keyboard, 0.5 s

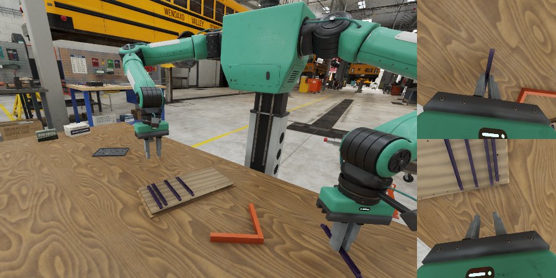R -195 291 642, 0 100 0, -83 0 -56, 30. L 288 322 295, 0 100 -1, -100 0 5, 8. Base. Camera 1155, 1 33 94, 100 -4 0

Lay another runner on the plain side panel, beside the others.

L> a81 w76 q9
